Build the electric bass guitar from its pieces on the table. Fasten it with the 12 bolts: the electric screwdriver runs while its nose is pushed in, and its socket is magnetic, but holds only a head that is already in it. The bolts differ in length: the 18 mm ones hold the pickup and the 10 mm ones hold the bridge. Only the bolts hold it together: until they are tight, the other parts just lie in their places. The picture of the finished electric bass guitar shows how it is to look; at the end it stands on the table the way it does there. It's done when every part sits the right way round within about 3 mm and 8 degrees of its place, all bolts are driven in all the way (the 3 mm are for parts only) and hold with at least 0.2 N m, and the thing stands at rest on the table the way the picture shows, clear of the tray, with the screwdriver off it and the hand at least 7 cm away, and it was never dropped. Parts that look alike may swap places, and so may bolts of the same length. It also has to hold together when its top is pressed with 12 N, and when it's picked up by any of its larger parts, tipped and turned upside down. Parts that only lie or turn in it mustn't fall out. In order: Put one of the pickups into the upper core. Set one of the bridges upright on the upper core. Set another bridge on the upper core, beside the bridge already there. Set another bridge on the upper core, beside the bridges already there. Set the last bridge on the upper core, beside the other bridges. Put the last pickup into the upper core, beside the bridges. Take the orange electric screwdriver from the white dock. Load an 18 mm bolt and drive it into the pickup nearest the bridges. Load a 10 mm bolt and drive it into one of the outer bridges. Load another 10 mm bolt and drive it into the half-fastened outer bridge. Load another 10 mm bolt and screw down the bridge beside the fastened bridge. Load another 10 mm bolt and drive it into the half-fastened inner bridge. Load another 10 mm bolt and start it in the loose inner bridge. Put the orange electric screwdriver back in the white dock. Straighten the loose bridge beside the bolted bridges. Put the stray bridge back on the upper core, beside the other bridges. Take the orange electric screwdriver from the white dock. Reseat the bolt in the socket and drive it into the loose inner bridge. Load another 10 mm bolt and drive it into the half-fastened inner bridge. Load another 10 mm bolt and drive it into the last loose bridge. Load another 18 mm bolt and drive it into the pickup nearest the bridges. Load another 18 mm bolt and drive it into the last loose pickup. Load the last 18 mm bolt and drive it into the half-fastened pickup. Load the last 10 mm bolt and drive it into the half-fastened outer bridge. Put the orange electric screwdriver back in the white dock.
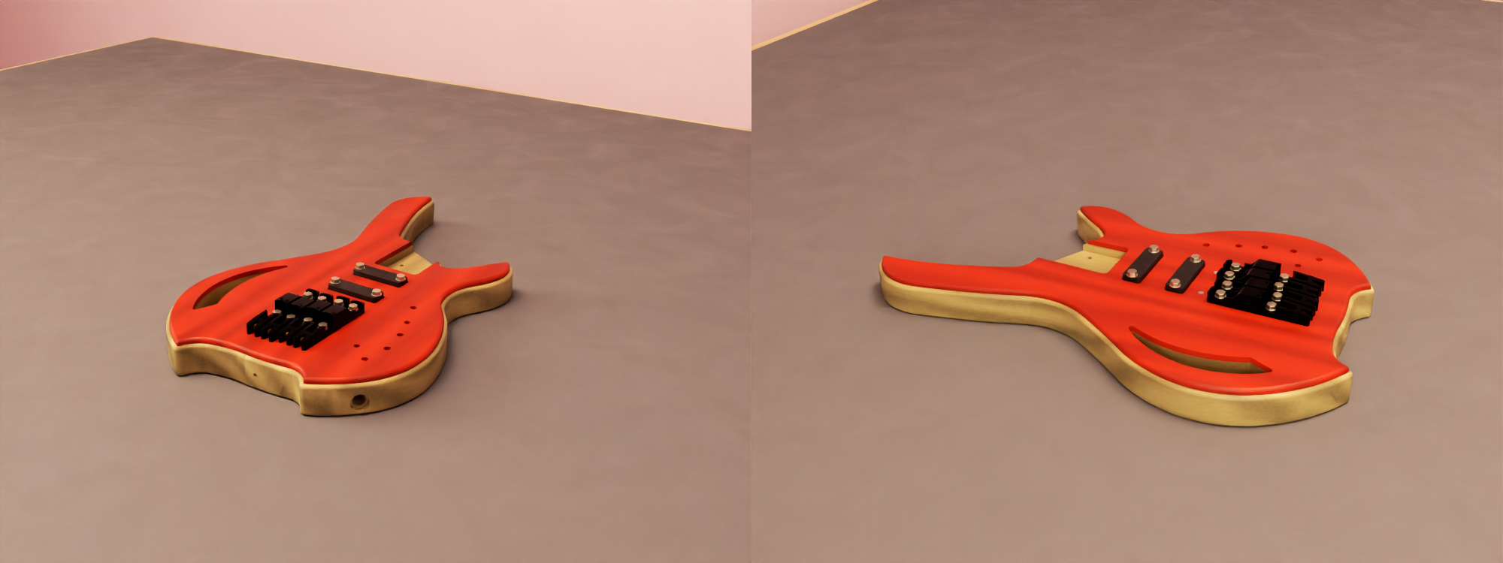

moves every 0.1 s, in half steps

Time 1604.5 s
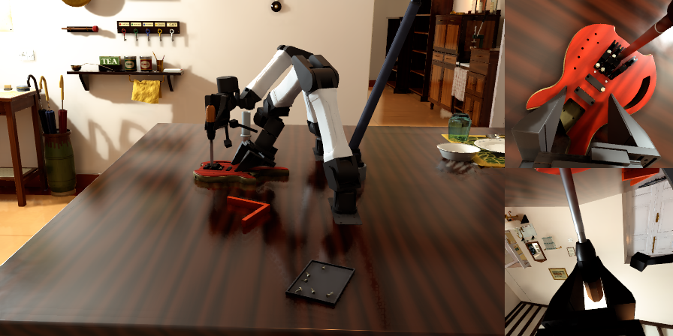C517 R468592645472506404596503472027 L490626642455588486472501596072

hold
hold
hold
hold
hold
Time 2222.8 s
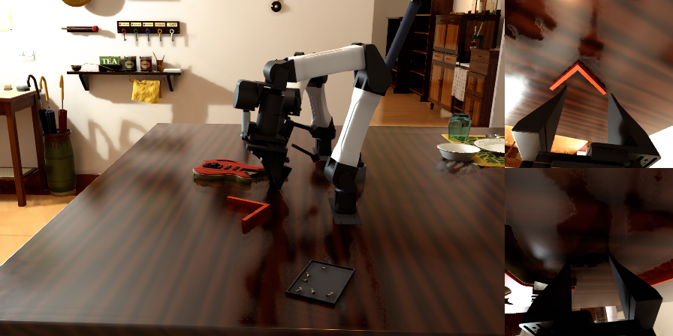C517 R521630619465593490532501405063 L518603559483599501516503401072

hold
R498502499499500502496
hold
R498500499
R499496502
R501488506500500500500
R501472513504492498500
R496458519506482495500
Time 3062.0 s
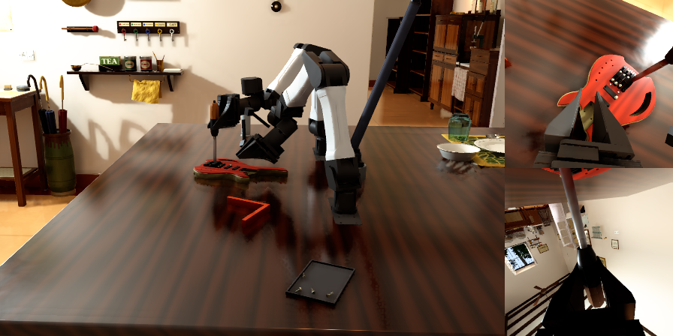C517 R468594658425509435566503425027 L492614637432571483477501597024

R496484502502500504500
R496480499501500506500
hold
hold
hold
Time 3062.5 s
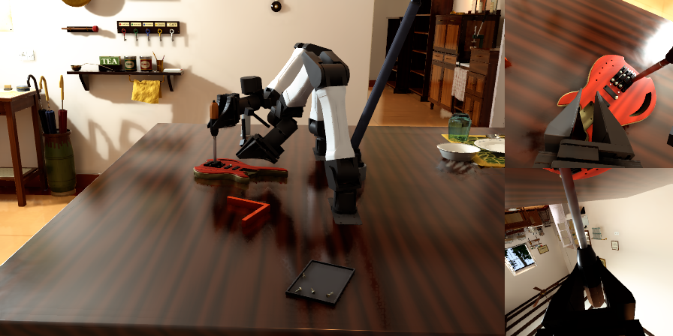C517 R468593658425509435566503425027 L492614637432571483477501597024

hold
hold
hold
hold
hold
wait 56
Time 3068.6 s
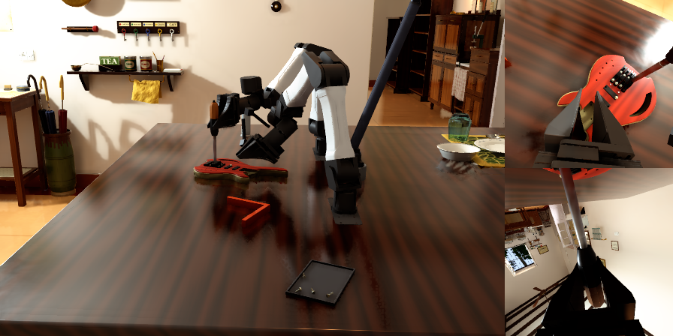C517 R468593658425510435566504425027 L492614637432571483477501597024

hold
hold
hold
hold
hold
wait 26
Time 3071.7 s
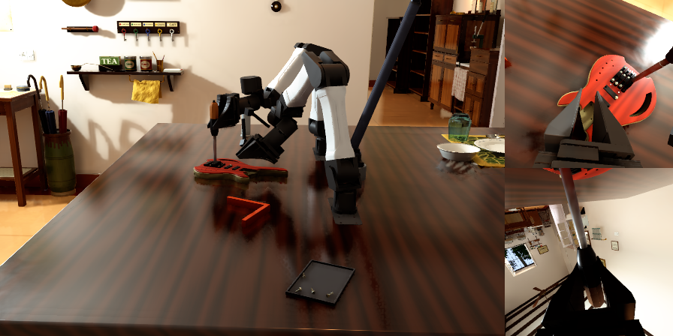C517 R468593658425510435566504425027 L492614637432571483477501597024

hold
hold
hold
hold
hold
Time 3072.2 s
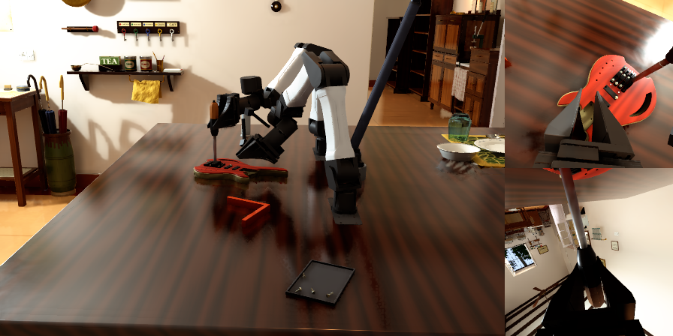C517 R468593658425510435566504425027 L492614637432571483477501597024

hold
hold
hold
hold
hold
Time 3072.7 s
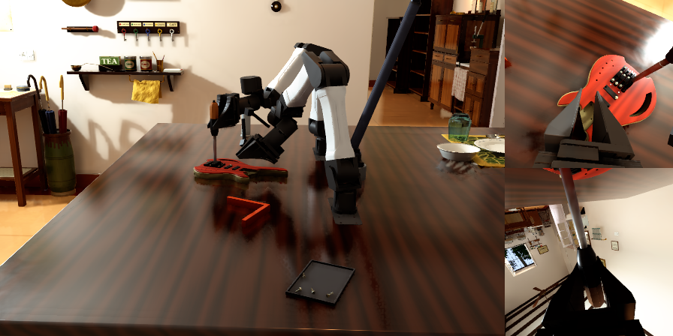C517 R468593658425510435566504425027 L492614637432571483477501597024

R497488501
R498498499501500503500
R500512500501500498500
R504532501505502493500
R509550504507502486500
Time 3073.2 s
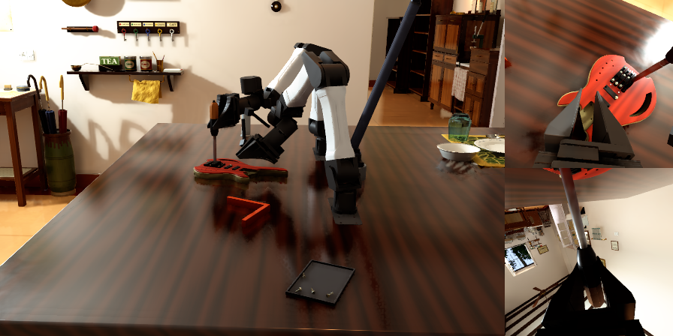C517 R468594657425510434566503425027 L492614637432571483477501597024

R514566507510502478500
R518576510513502475500
R520582509514502473500
R522584510515502471500
R519582511
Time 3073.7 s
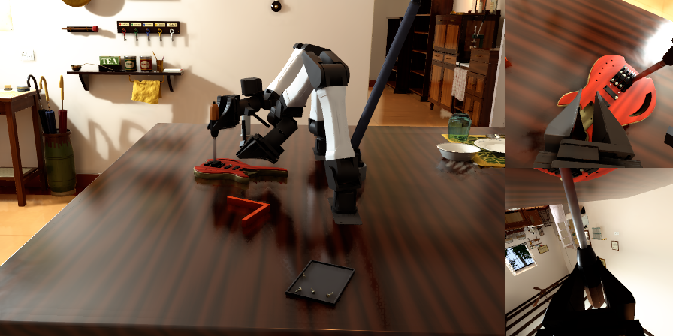C517 R468596657425510435566503425027 L492614637432571483477501597024

hold
R518578510
R519578511
hold
R521580512
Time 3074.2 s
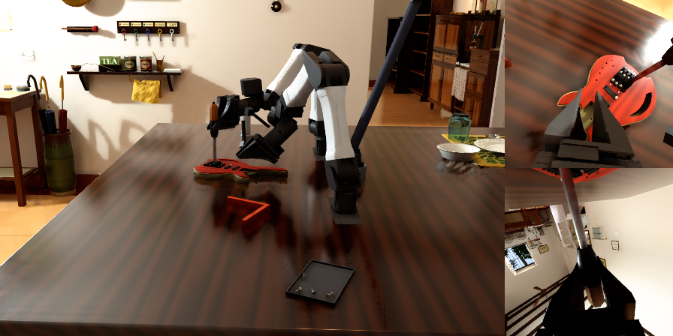C517 R468596657425511435566503425027 L492614637432571483477501597024

hold
hold
hold
hold
hold
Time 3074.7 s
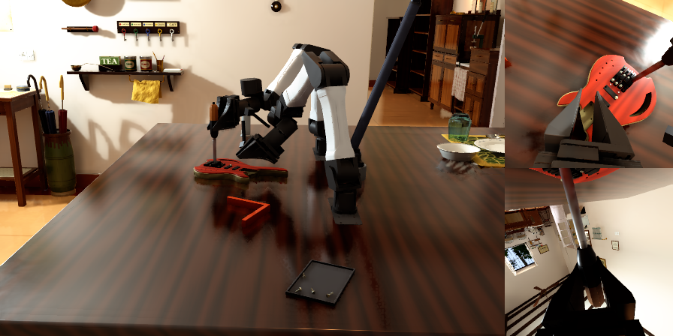C517 R468596657425510435566503425027 L492614637432571483477501597024

hold
hold
hold
hold
R521578512
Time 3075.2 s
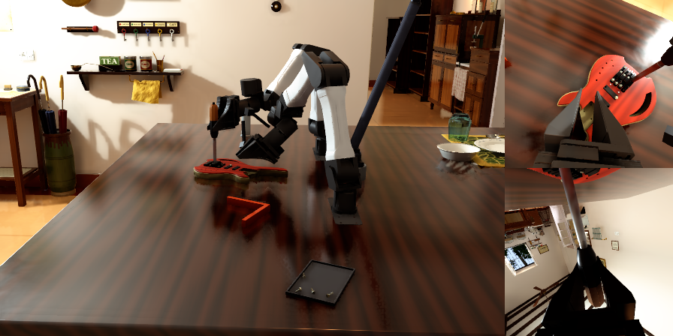C517 R468596657425511435566503425027 L492614637432571483477501597024

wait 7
R521578512
hold
hold
hold
R521572512514502473500
R518562513513502475500
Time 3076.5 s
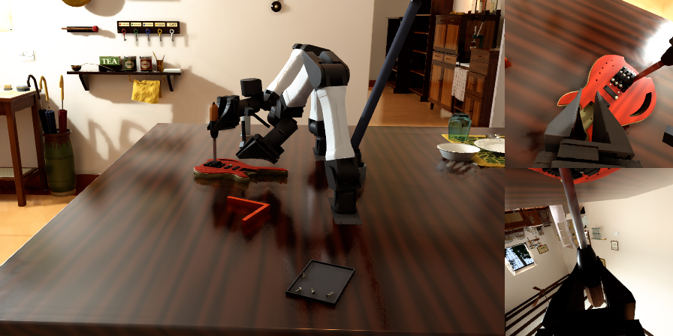C517 R468596657425510434566503425027 L492614637432571483477501597024

R513540509510502482500
R505512506505502489500
R501496503503502495500
R499488502503502499500
R499488502501500503500
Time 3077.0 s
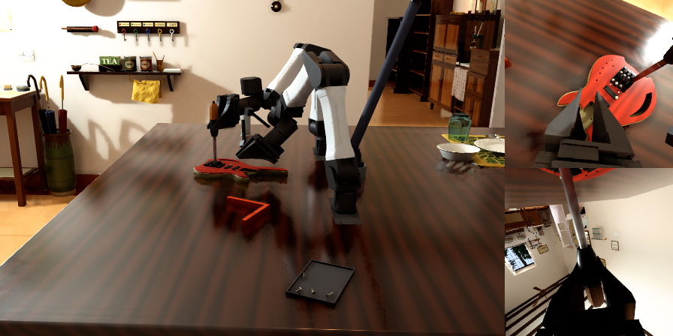C517 R468594657425510435566504425027 L492614637432571483477501597024

R499488502
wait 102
R499488497
R497482498498500506500
R495474497496500509500
R493460495495500514500
R491448496492500519500
R489440495491498520500
R489438495491496523500
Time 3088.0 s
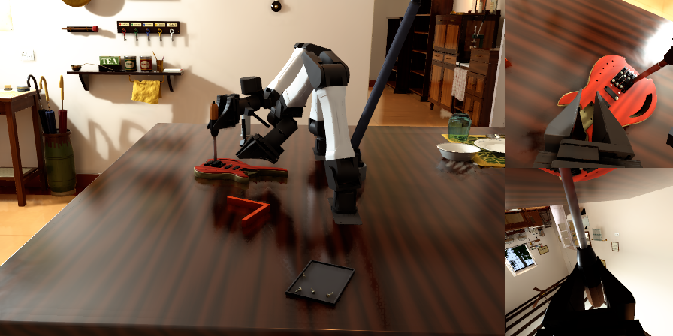C517 R467594658425510435566504425027 L492614637432571483477501597024

R491438492492494522500
R494438491492490522500
R494438491494488520500
R496442492
R496452495
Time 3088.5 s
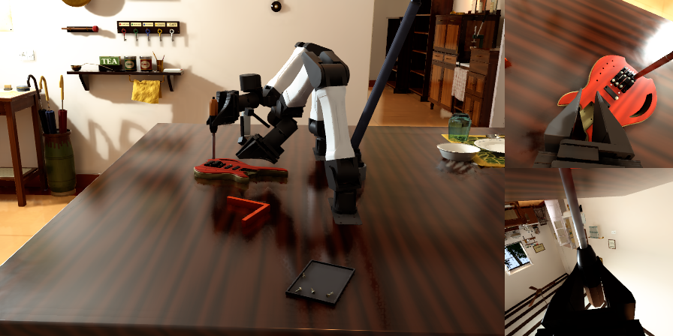C517 R467590657427507432568505427027 L492614637432571483477501597024

R496458495495494514500
R495462497
hold
hold
hold
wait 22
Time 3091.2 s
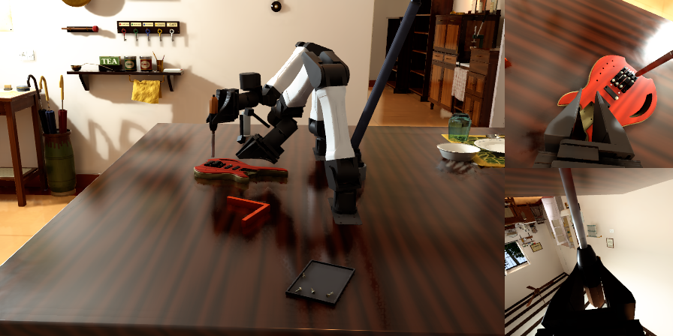C517 R467589657428506431569506428027 L492614637432571483477501597024

hold
hold
hold
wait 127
L500498490504492501504
L502500470514474500500
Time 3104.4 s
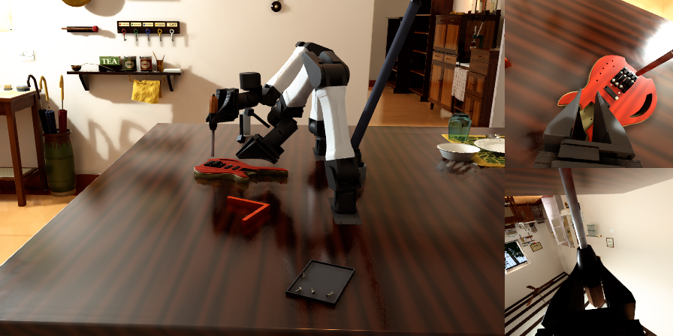C517 R467588657428506431569506428027 L492614637432571483477501597028

L505502443529452501500
L510504412542426500500
L516508389550408501500
L521512376555396502500
L525514369555388504500
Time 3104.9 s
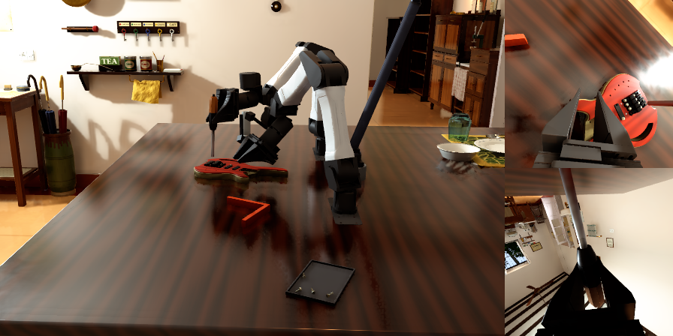C517 R467588657428506431569506428027 L491614623439574474444482581028

L528514368556386507500
L528514371554384510500
L530514372551384514500
L531516375550384515500
L533518379546386517500
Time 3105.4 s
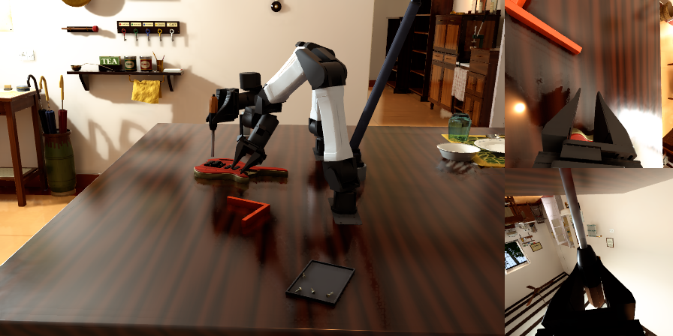C517 R467588657428506431569506428027 L493616599456581461410461521028

L534518385545386519500
L536516391542386520500
L537514394540386523500
L538512395539386525500
L537512397536386525500
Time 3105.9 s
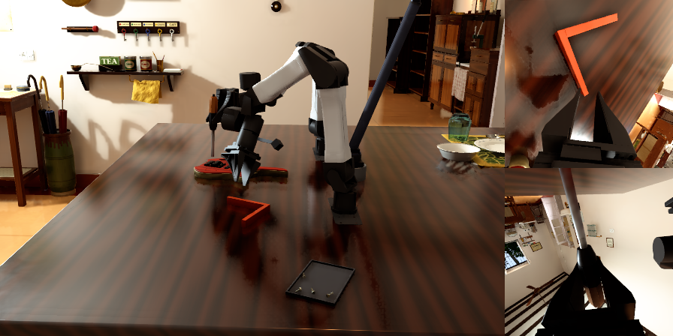C517 R467588657428506431569506428027 L497618576473586456426453452028

L535512400535384527500
L530512404532386527500
L525510408531386529500
L523510407528386529500
L522514406527386528500
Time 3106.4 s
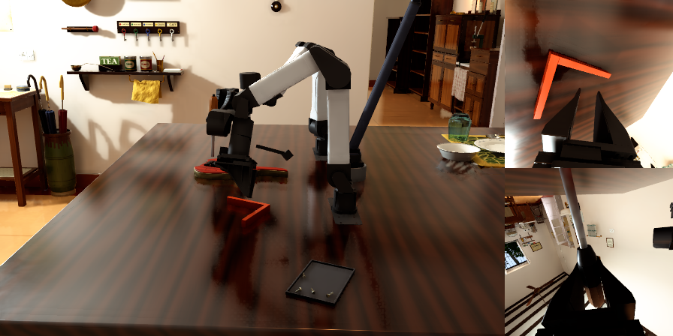C517 R467588657428506431569506428027 L502619555490590458485457411028

L523514404525384527500
L523512407523384526500
L522510408521384526500
L524506409519384525500
L525504408517382524500
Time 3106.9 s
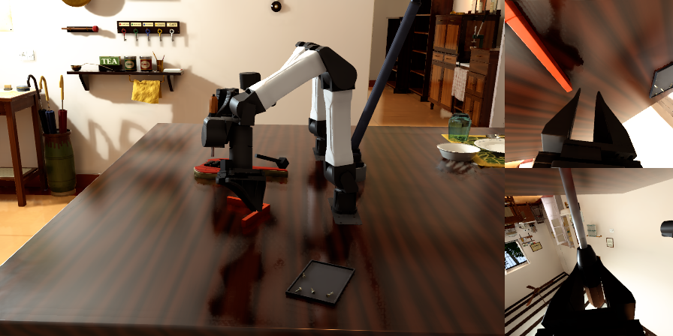C517 R467588657428506431569506428027 L507620534502594466554470421028

L527504409517380524500
L525504408515380525500
L525506408513380524500
L522506406514380522500
L521506403512378521500
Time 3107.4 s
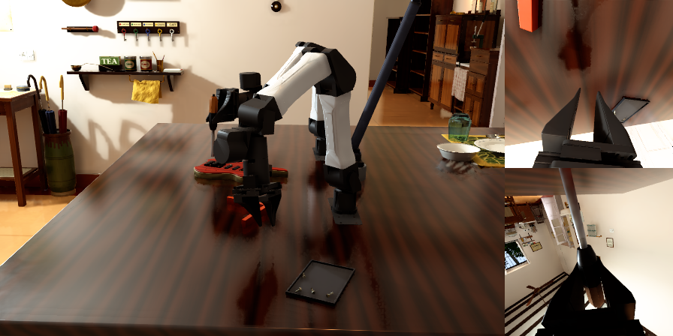C517 R467588657428506431569506428027 L513621513509597477596486477028

L524504402512376521500
L529504406511376520500
L531504407512374518500
L533502406510374517500
L533500406510374517500
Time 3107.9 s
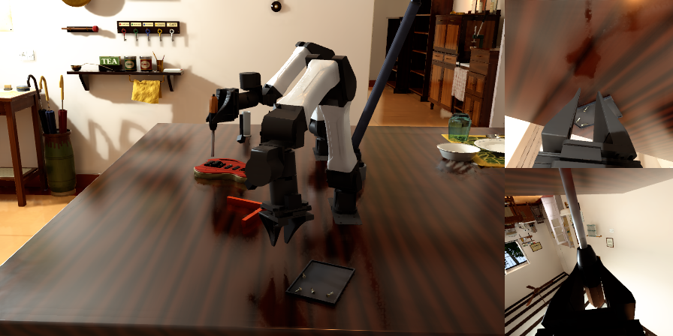C517 R467588657428506431569506428027 L519621494510599487591496541028

L536500406511374515500
L538500402511374515500
L541502402511374515500
L544504404510378514500
L543506410510386514500
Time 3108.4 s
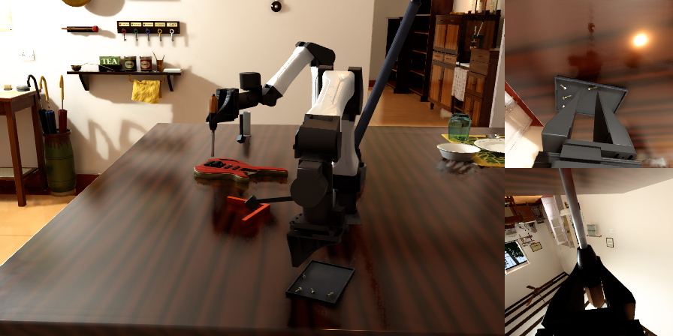C517 R467588657428506431569506428027 L528621471505600497535501594028

L537512421506406512500
L531520438503432509500
L518524459503456507500
L510524478
L502518487
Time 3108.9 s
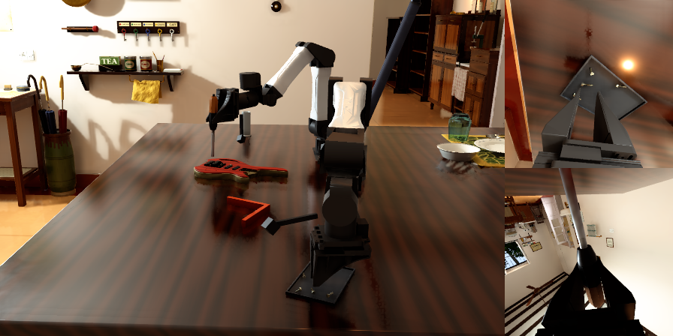C517 R467588657428506431569506428027 L534624460501600500494500600028

hold
L496508495
hold
hold
hold
hold
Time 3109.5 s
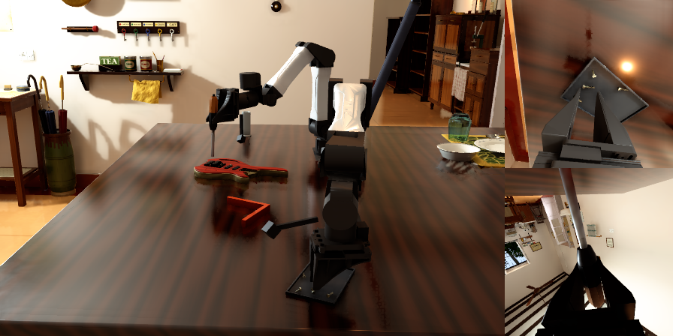C517 R467588657428506431569506428027 L534625459501600500493500600028

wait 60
L495504494
L490508493
L489510495
L490512498
L492514497
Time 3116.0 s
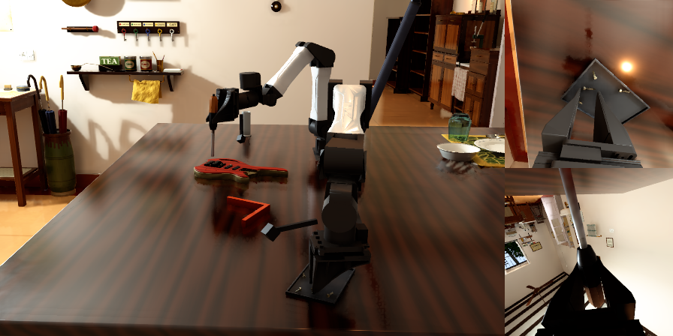C517 R467588657428506431569506428027 L534626459500600500492500600028

L495516497
L496514495
L498514496
hold
L499508497
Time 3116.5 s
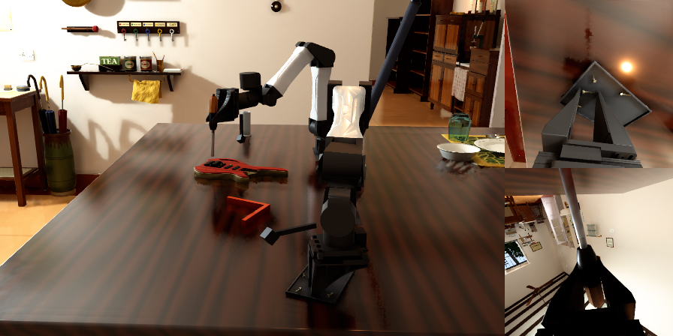C517 R467588657428506431569506428027 L533628459500600500492500600028

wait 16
L498504496
L498502496
hold
L498502496500500500497
hold
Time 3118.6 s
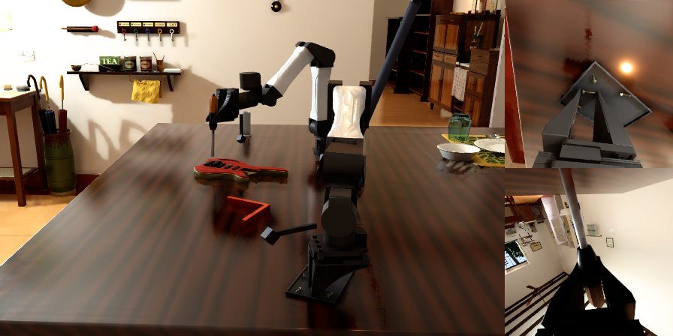C517 R467588657428506431569506428027 L533628459500600500492500600025

L498502499502500501497
hold
L501502503502500501497
hold
hold
L498502503
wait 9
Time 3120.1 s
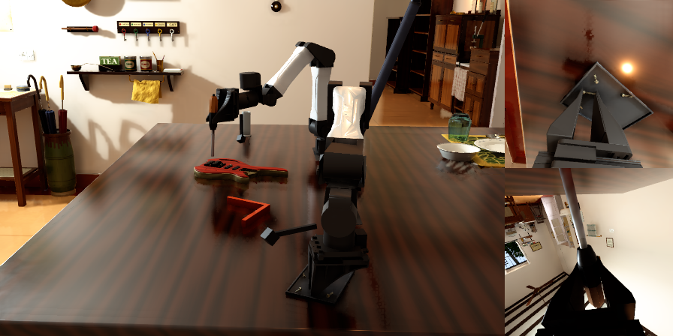C517 R467588657428506431569506428027 L533628458500600500492500600020

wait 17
L498496506
L498488506
L499478512502508501500
L500468517503518499500
L504460522500540500500
L507456525497564501500
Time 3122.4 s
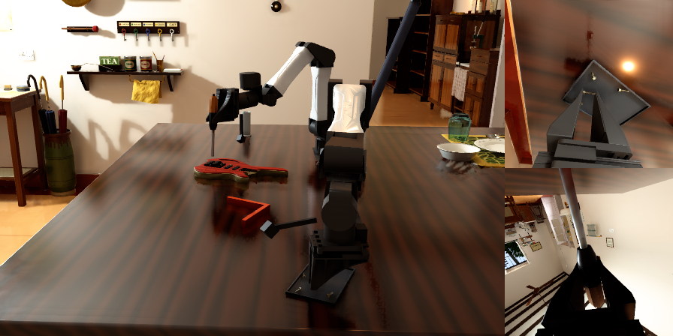C517 R467588657428506431569506428027 L533625459500600499499501600020

L511458530494588501500
L511462530493608500500
L513472531494620498500
L510482534494626498500
L512496535498628496500
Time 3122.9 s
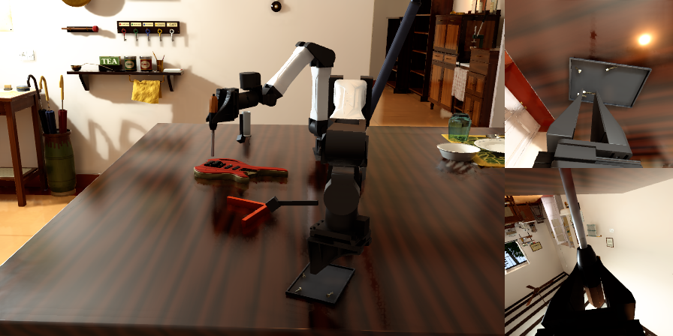C517 R467588657428506431569506428027 L535619463499600495554505584020

L516510533499628494500
L517520529501626496500
L519530525501624496500
L516534519502612497500
L513536514501596498500
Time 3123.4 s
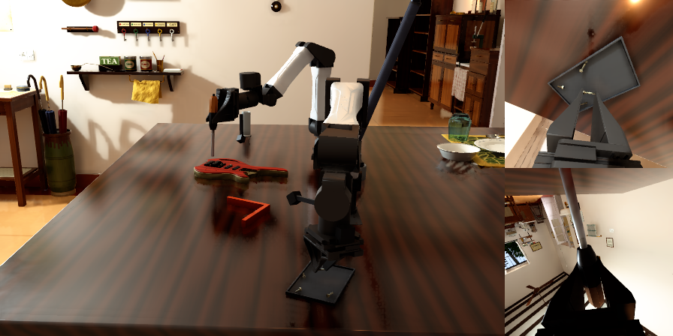C517 R467588657428506431569506428027 L537623468499600497595502532020

L509532508503570499500
L505528506
L502524501
L499522497
L496520495
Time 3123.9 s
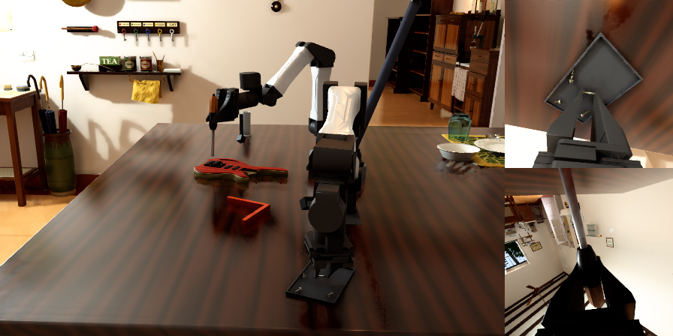C517 R467588657428506431569506428027 L538627470499600499600501509020

L496520495
L498516496
L499512497499502502508
hold
hold
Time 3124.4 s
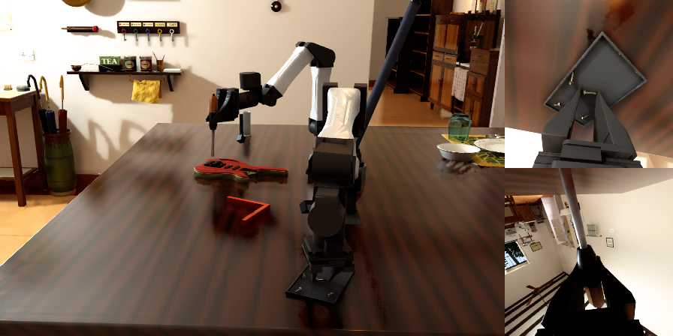C517 R467588657428506431569506428027 L538629469499600499600502509028

L500498500
L502488501
L499478502500492500500
L499470502499476502497
L494464498498448503500
L491462496495420507497
L488462492494396508500
